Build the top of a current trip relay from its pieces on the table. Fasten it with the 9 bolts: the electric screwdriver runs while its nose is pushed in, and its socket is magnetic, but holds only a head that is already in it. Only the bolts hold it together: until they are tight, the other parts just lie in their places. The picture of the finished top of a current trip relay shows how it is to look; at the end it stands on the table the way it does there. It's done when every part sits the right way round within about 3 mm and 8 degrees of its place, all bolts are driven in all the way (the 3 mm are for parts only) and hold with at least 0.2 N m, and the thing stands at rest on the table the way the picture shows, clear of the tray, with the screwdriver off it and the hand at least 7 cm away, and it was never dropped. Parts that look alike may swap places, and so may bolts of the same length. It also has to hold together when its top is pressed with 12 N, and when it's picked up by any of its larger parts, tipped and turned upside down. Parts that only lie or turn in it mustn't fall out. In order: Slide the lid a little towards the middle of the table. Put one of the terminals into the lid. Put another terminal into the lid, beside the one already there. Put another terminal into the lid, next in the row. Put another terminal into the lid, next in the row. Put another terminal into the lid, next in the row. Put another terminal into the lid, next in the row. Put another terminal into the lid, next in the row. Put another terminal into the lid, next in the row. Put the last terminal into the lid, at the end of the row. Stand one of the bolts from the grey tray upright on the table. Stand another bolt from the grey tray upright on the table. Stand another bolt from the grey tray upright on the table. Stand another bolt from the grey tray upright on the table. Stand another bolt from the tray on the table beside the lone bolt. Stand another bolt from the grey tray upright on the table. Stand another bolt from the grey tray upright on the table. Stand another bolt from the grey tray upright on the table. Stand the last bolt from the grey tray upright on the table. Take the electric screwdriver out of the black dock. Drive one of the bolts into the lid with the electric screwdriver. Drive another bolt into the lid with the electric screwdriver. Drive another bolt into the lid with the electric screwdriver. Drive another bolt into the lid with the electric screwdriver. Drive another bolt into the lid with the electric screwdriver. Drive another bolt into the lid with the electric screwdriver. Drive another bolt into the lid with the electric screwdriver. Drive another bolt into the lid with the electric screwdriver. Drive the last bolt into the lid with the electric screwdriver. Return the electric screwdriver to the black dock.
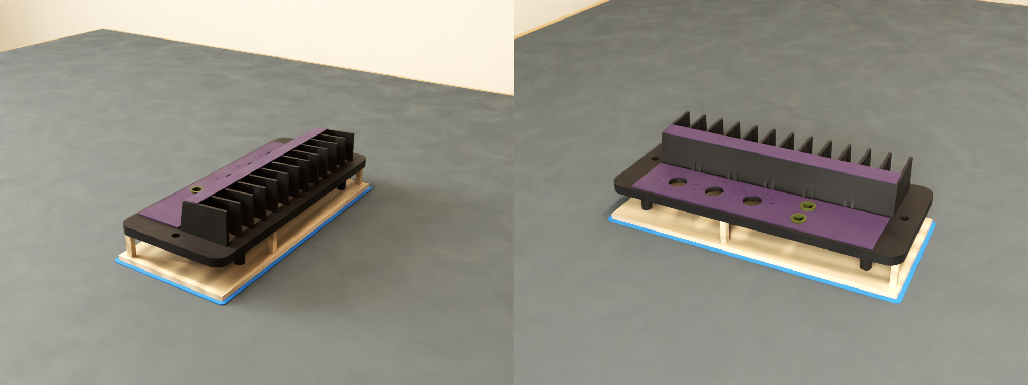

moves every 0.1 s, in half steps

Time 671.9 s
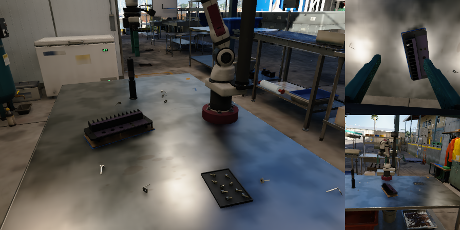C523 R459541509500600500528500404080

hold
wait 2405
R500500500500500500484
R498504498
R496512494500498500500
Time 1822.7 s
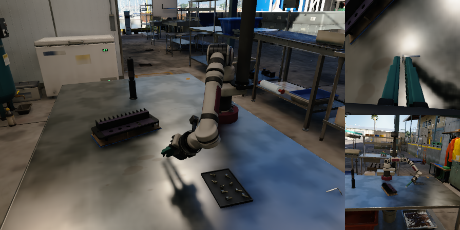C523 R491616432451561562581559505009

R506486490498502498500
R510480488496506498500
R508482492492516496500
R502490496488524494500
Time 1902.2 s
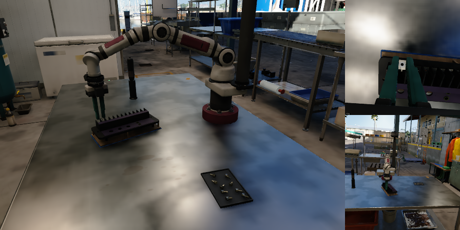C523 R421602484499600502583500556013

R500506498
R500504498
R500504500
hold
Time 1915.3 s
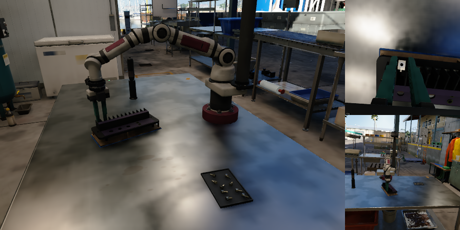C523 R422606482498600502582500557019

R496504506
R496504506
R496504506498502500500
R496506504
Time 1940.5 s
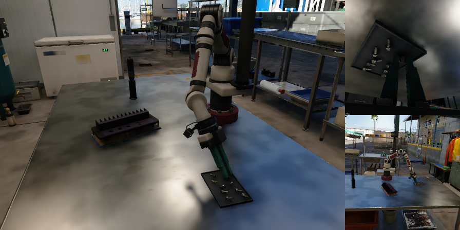C523 R539615401538585464569500572011

R492472506504500502500
R482470513506500506500
R467478527511500514500
R450486540517500519500
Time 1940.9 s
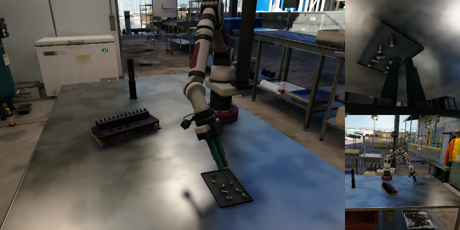C523 R535610405533589468569500572011

R438494550523498523500
R430500555527500525500
R426504557527500527500
R426504557527500529500
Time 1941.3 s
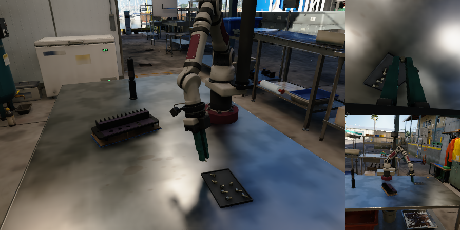C523 R521609416517597484569499572011

R424502557529500531500
R422500555529500531500
R422500557527500529500
R422502557527500529500
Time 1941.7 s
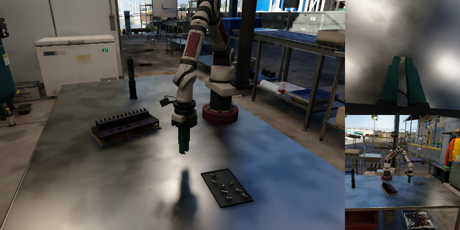C523 R505609427497600504569499572011

R422502559529500531500
R424502559529500531500
R426500559527500531500
R426500559527500531500
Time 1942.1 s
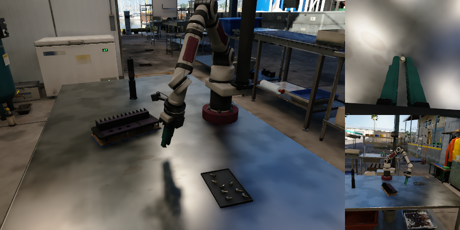C523 R489609440477595523569500572011

R426500559527500529500
R428500555527500529500
R434500551525500527500
R444502542523500523500
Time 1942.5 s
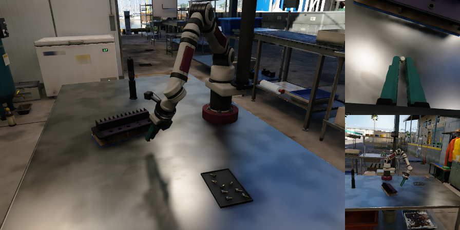C523 R475610450461584538569500572011

R451504536519500519500
R461508528515500515500
R473512521510498512500
R483514515508498510500
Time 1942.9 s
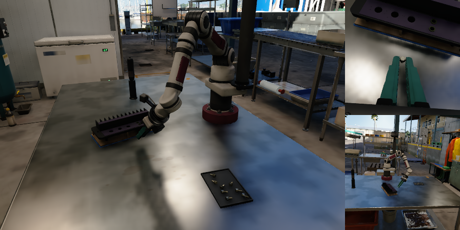C523 R465611457451573548569500572011

R488514510
R494514506502500504500
R496514502
R498512500
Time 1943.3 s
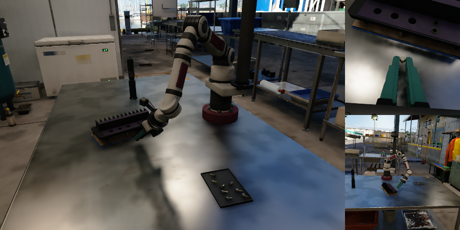C523 R464615459448570549569500572011

R500508500
R500504500
R500504500
R500504500
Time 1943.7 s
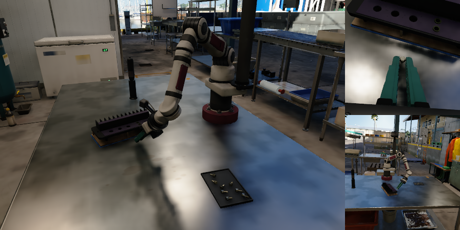C523 R463616459448570549569500572011

hold
R500502500
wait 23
R500500500500500500508
hold
